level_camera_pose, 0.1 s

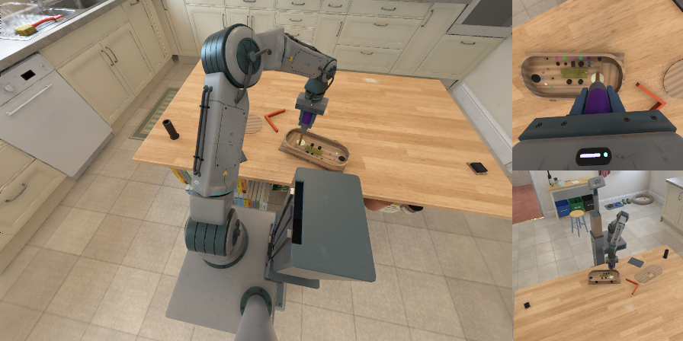R 211 514 556, 0 100 -5, -91 2 41, 34. Base. Head -80 58. Camera 667, 0 85 53, 100 0 0
R553629389500600495409502541034 B500500500 E500500

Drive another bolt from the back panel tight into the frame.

R553629392500599483409507541024 E501500
